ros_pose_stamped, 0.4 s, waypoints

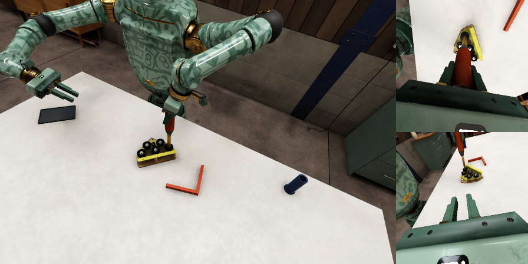R 533 -75 198, -28 86 -42, 95 30 -2, 22. L 440 301 220, 5 -25 -97, 98 18 1, 36. Base. Camera 851 551 711, -63 -20 -75, -44 88 14
right_pose: {position: {x: 0.5334, y: -0.0749, z: 0.1979}, orientation: {x: -0.502, y: -0.678, z: -0.310, w: 0.438}}
right_gripper: {position: 0.0215}
left_pose: {position: {x: 0.4400, y: 0.3009, z: 0.2195}, orientation: {x: 0.637, y: 0.760, z: -0.079, w: 0.100}}
left_gripper: {position: 0.0362}
base: {forward: 0.0000, left: 0.0000, turn_left: 0.000}

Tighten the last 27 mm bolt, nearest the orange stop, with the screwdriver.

right_pose: {position: {x: 0.5338, y: -0.0748, z: 0.1978}, orientation: {x: -0.503, y: -0.678, z: -0.309, w: 0.438}}
left_pose: {position: {x: 0.4399, y: 0.3017, z: 0.2138}, orientation: {x: 0.637, y: 0.760, z: -0.079, w: 0.099}}
left_gripper: {position: 0.0267}
